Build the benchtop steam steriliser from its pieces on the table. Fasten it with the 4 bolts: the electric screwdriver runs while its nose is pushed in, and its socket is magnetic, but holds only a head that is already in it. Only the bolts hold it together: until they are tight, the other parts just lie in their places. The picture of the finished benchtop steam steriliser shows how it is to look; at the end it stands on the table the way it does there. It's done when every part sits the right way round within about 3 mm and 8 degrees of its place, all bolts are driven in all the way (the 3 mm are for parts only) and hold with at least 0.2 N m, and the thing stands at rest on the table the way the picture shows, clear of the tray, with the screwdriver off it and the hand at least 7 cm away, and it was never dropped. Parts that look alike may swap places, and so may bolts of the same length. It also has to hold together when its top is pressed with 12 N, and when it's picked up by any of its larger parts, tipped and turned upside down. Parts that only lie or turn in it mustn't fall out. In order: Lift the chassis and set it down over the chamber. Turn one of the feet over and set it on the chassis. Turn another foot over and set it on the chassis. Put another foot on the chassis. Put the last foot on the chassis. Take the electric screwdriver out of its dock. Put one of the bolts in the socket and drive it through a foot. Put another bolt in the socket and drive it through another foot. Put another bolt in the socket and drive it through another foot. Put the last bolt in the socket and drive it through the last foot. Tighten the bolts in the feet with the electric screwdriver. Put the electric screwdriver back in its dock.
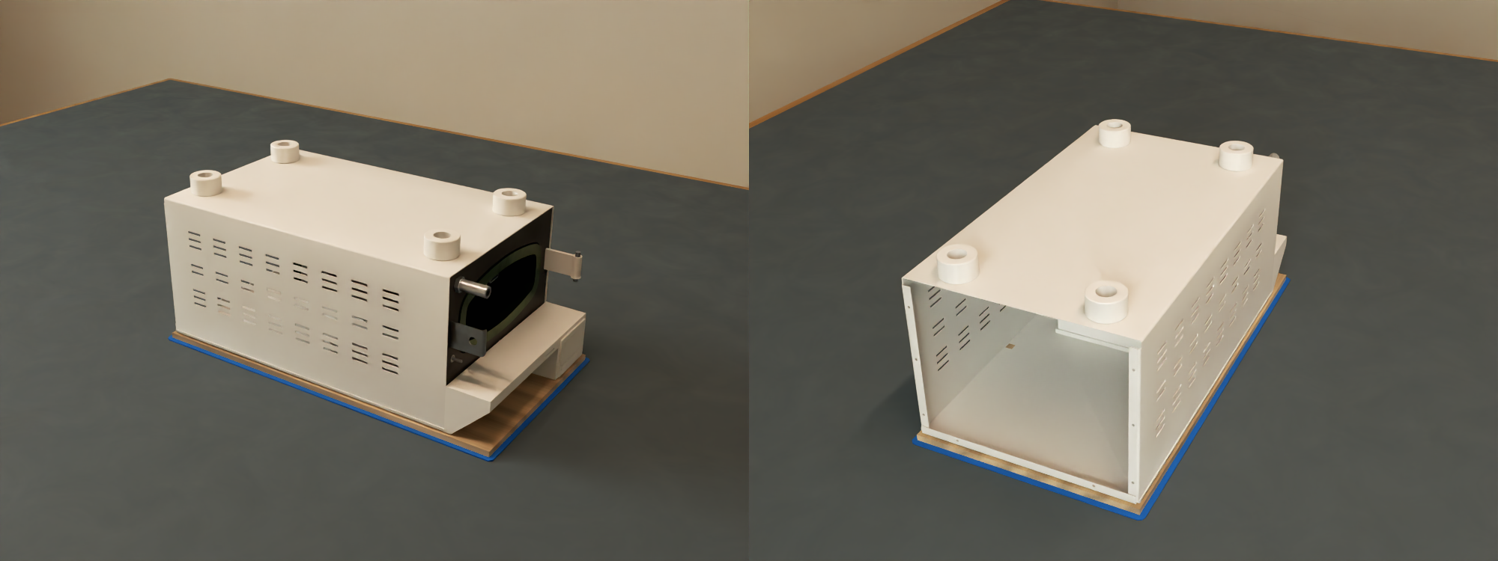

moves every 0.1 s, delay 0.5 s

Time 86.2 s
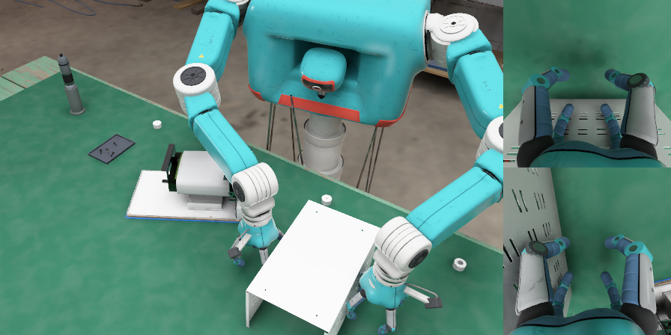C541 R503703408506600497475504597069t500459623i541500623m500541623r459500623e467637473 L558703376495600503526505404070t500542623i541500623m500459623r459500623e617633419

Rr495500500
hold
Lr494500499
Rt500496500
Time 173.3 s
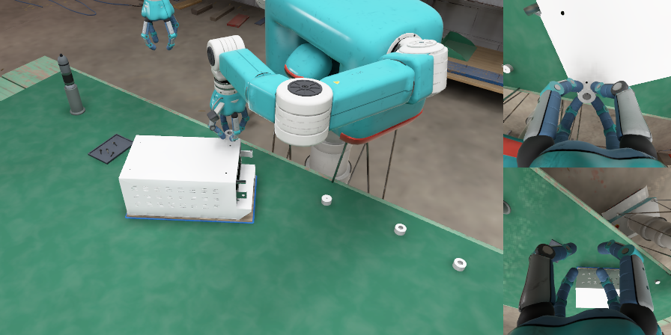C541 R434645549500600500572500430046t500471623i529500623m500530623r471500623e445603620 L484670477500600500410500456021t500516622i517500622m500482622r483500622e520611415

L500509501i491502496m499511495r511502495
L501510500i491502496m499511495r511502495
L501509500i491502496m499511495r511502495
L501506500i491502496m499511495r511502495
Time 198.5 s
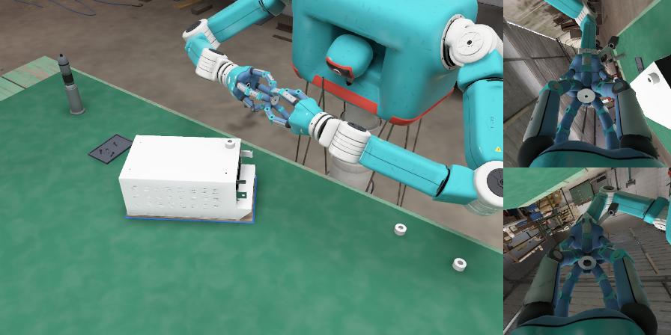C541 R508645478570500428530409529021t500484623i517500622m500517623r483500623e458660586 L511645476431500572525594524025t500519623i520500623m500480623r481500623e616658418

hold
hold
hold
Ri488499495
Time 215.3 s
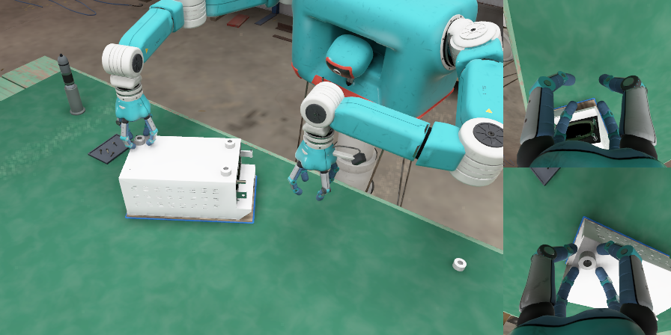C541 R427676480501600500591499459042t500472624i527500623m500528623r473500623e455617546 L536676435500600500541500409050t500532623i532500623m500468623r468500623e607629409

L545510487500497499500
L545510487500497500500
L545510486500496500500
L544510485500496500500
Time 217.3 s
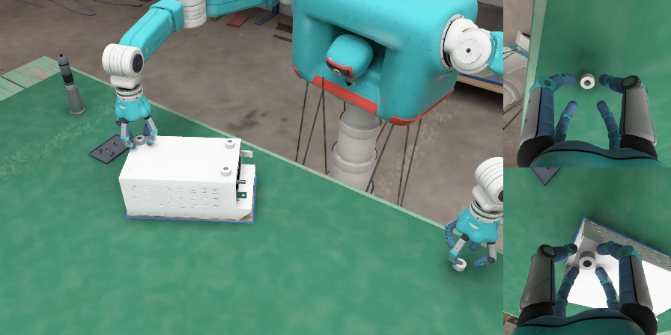C541 R427676480500600500591499459042t500472624i527500623m500528623r473500623e455617546 L614700411500600500559500419050t500532623i532500623m500468623r468500623e670603426

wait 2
L501499501
L501503501
L501508500
L501514500
L501518500
L501514500
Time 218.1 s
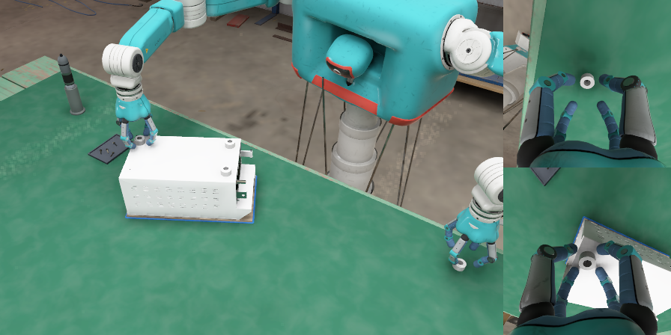C541 R427676480500600500591499459042t500472624i527500623m500528623r473500623e455617546 L614700411500600500559500419050t500532623i532500623m500468623r468500623e670603426

L501507500
hold
hold
Lt500496500i496500500m500503500r503500500
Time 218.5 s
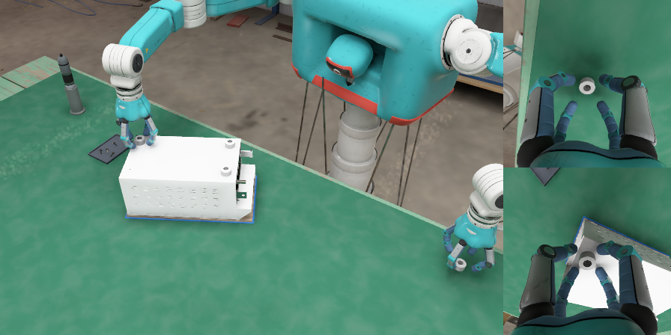C541 R427676480500600500591499459042t500472624i527500623m500528623r473500623e455617546 L615707411500600500559500419050t500532623i532500623m500468623r468500623e670608424

Lt500488500i488500500m500511500r512500500
Lt500488500i488500500m500511500
Lt500488500i487500500m500512500r512500500
Lt500489500i488500500m500512500r512500500
Lt500495500i494500500m500508500r505500500
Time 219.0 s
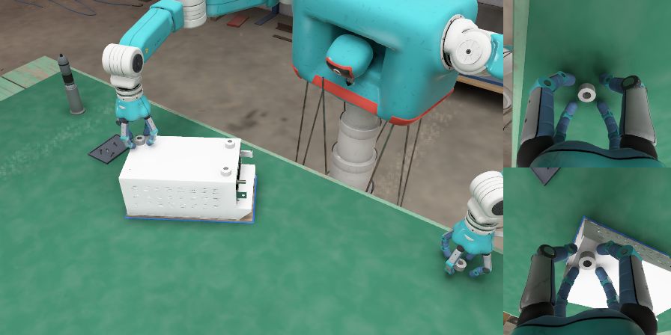C541 R427676480500600500591499459042t500472624i527500623m500528623r473500623e455617546 L615709411500600500559500419050t500532623i532500623m500468623r468500623e670609424

Lt500498499i497500499m500502499r502500499
Lt500495497i492500496m500507496r507500496
Lt500491495i487500493m500512493r513500493
Lt500490495i485500492m500514493r514500493
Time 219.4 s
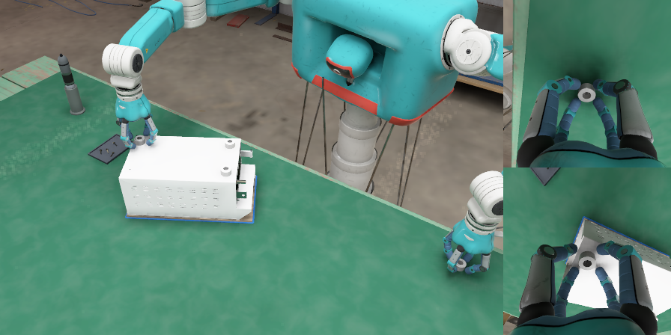C541 R427676480500600500591499459042t500472624i527500623m500528623r473500623e455617546 L615709411500600500559500419023t500517624i518500624m500481624r481500624e670609424

hold
hold
hold
hold
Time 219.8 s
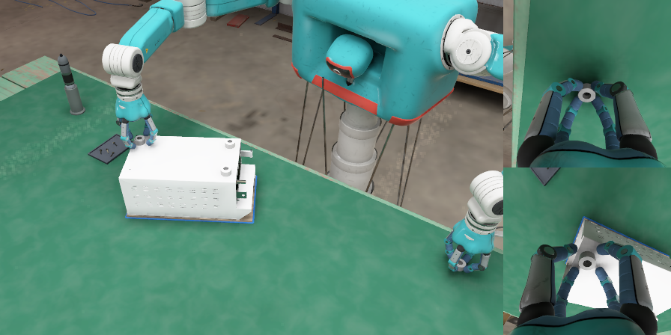C541 R427676480500600500591499459042t500472624i527500623m500528623r473500623e455617546 L615709411500600500559500419022t500516624i517500624m500481624r482500624e670609424

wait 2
R501495500 L500495500
R501491500 L500490500
R502486504 L497480498500499500500
R504483511500498500500 L492470496500498500500
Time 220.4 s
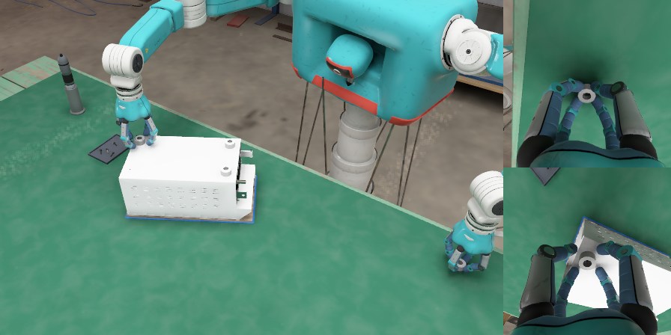C541 R427676480500600500591499459042t500472624i527500623m500528623r473500623e455617546 L615709411500600500559500419021t500516623i516500623m500482623r483500623e670609424

R507484521500496500500 L488463493500497500500
R511489530500496500500 L485460491500496500500
R515493537500495500500 L483458489500496500500
R516494539500494500500 L483458489500496500500
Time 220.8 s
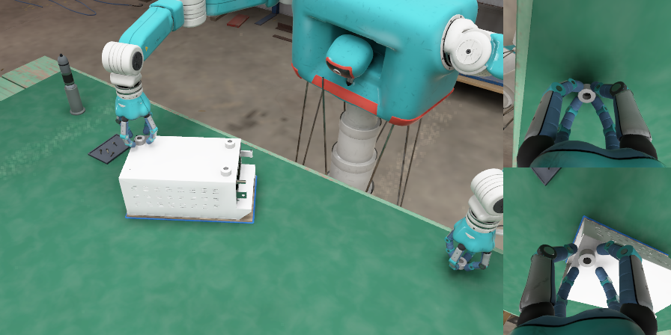C541 R427673480500600500591500459042t500472624i527500623m500528623r473500623e455616547 L614705410500600500559500419021t500516623i516500623m500482623r483500623e670607424

R515495539500494500500 L482458489500497500500
R515496539501494499500 L481458489500497500500
R516496540501493499500 L481458489500496500500
R516495539500494500500 L482459490500496500500e490500492
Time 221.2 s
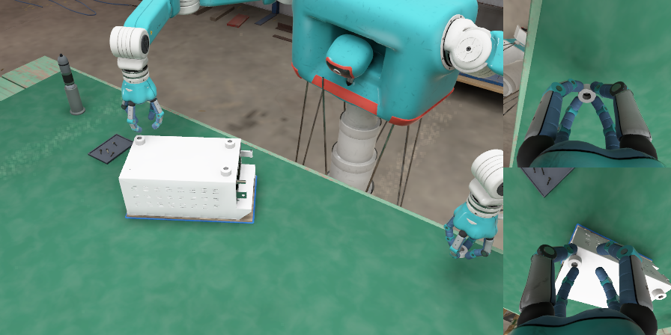C541 R433669494500600500594500466042t500472624i527500623m500528623r473500623e449612563 L607686406500600500564500423021t500516623i516500623m500482623r483500623e669601425

R515495539500494500500 L483460490500496500500i487500493
R515496539500494499500 L484461490500496500500
R515497538500494499500 L487468492500497500500
R515496538500494500500 L490476494500498500500
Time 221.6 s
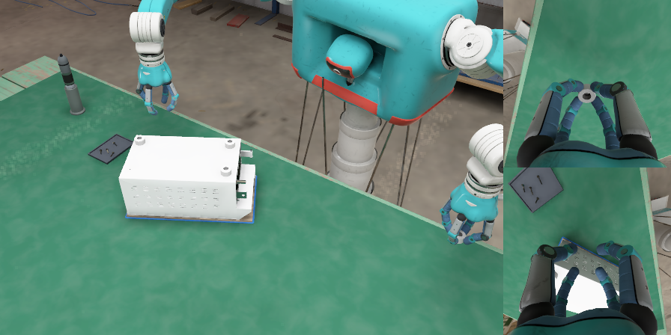C541 R438668509500600500597500474042t500472624i527500623m500528623r473500623e446610581 L599670401500600500567500426021t500516623i516500623m500482623r483500623e667601423

R515495538501494500500 L494486497
R514495537501494499500 L498494499
R512496530500495499500
R508497521500497500500
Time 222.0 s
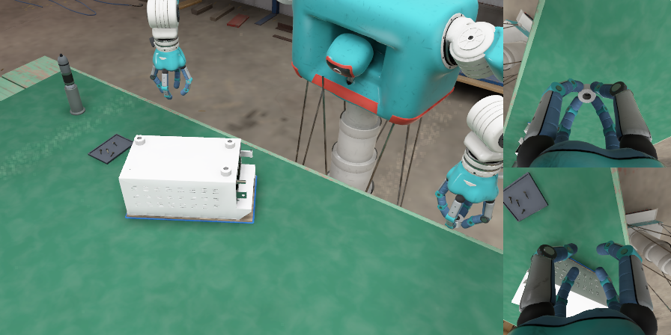C541 R446666528500600499599500484042t500472624i527500623m500528623r473500623e447607598 L592654397500600500572500430021t500516623i516500623m500482623r483500623e661601419

R504498511
R502498504
hold
L501498501m499514493
